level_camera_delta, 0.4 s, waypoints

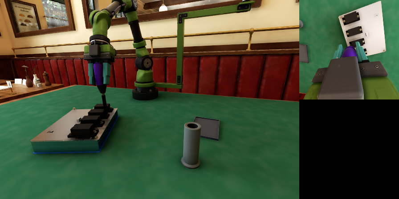R -181 95 516, -4 94 -34, -99 1 13, 41. Camera 283, -1 31 95, 100 4 0

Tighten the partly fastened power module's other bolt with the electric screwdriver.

R500505500500500500461
